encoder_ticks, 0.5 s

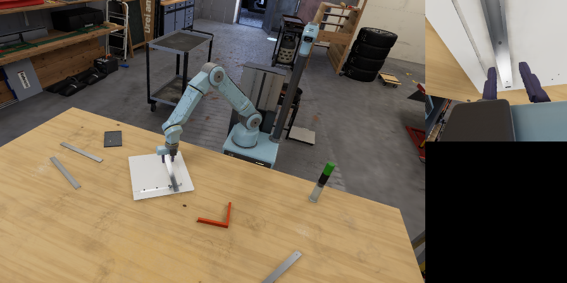R joints 47 40 14 103 -25 45 -75, 469 -309 805, 0 1 -100, 62 -79 -1, 36. Torso joints 429. Base. Camera 1409 123 1691, -79 -19 -58, -32 94 12
2579,2501,2203,3225,1759,2557,1195,36,429,0,0,2048

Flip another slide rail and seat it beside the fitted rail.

2585,2474,2210,3222,1759,2592,1176,36,429,0,0,2048
